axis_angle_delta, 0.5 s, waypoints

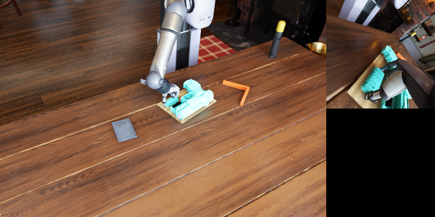R 404 -377 24, -1 6 -100, -21 98 6, 44, tips 13 1 104, 13 79 105, 6 37 56, -8 35 50. Base. Camera 1262 -931 884, -64 38 -67, 51 86 1

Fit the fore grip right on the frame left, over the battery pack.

position: 0.2 0.0 1.9; gripper: 3.0; thumb: -0.1 0.5 0.1; index: 0.0 -0.6 0.0; middle: 0.0 0.0 0.1; ring: 0.0 0.0 0.0
base: 0.0 0.0 0.0
